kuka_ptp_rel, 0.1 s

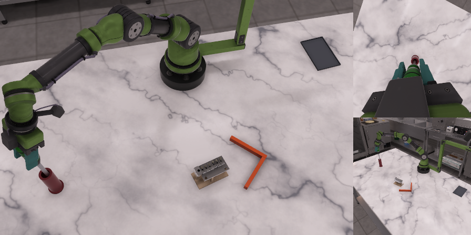R joints 53 42 -1 49 -23 82 -24, 371 -489 245, 21 -27 -94, -80 -61 -1, 39. Camera 816 -187 1096, -49 10 -86, 20 98 0

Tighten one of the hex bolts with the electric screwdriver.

PTP_REL {A1 -0.51, A2 -2.49, A3 0.48, A4 2.38, A5 0.00, A6 0.15, A7 -1.18}
GRIP(1.4)
